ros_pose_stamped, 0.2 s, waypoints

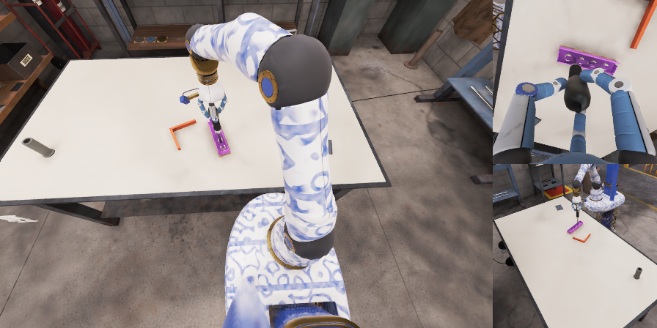R 493 239 202, 1 1 -100, 100 3 1, 30, tips 0 -22 145, 28 1 145, -8 17 143. Base. Camera 5 148 701, 48 -2 -88, -5 -100 0
pose: {position: {x: 0.4932, y: 0.2386, z: 0.2016}, orientation: {x: -0.696, y: -0.718, z: -0.005, w: 0.000}}
gripper: {position: 0.0300}
thumb: {thumb_x: 0.0000, thumb_y: -0.0218, thumb_z: 0.1451}
index: {index_x: 0.0278, index_y: 0.0011, index_z: 0.1452}
middle: {middle_x: -0.0083, middle_y: 0.0175, middle_z: 0.1433}
base: {forward: 0.0000, left: 0.0000, turn_left: 0.000}

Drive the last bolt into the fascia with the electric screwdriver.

pose: {position: {x: 0.4933, y: 0.2388, z: 0.1998}, orientation: {x: -0.699, y: -0.715, z: -0.005, w: 0.000}}
gripper: {position: 0.0150}
thumb: {thumb_x: 0.0000, thumb_y: -0.0010, thumb_z: 0.1346}
index: {index_x: -0.0116, index_y: 0.0012, index_z: 0.1275}
middle: {middle_x: 0.0024, middle_y: -0.0096, middle_z: 0.1303}
